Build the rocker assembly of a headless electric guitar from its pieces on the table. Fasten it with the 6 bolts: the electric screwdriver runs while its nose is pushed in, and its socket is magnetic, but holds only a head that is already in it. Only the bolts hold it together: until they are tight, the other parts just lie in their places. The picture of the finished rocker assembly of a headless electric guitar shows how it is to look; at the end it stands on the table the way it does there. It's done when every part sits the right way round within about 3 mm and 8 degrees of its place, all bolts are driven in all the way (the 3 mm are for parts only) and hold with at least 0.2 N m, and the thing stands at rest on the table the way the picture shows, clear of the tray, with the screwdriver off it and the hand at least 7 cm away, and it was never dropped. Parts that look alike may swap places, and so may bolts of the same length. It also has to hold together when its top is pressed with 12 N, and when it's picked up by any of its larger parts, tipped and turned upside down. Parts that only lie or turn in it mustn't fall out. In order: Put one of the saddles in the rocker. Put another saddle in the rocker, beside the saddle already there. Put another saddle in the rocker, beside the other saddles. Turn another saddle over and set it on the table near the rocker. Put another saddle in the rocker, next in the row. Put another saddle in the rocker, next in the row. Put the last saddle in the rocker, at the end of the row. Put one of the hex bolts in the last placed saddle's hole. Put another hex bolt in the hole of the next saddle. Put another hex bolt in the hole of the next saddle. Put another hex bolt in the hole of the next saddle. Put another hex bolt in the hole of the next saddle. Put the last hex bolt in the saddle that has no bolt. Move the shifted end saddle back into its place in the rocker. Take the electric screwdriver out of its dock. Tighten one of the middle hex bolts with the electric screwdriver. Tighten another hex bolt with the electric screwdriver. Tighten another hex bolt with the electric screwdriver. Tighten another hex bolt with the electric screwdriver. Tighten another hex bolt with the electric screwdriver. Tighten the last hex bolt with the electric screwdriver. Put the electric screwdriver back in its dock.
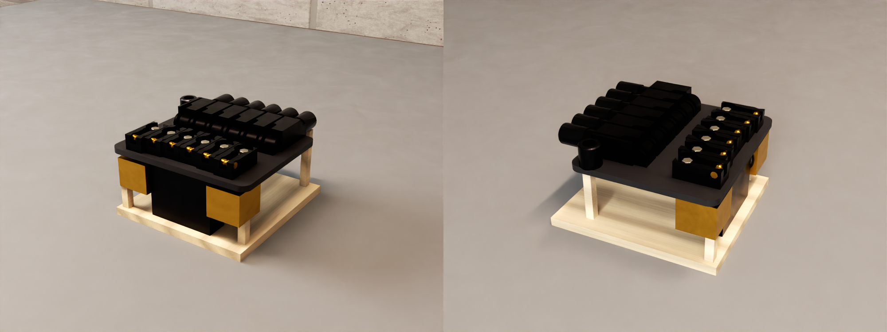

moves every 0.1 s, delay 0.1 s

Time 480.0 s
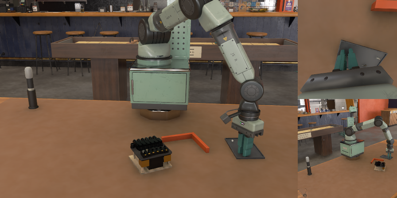C518 R581623471500600500452500588012e539498492

hold
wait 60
R500499500
R500494500
R499488500
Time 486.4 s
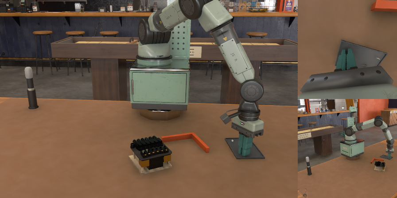C518 R581623471500600500452500588006e539498492

R493481498499501501500
R485476496498502503500
R472474493497505507500
R459475492495508512500
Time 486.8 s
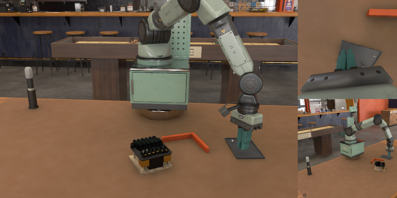C518 R578616470498600498453501588006e537491494

R451477491493513519500
R450480491492516524500
R449482491492518528500e523498513
R449484491493518529500
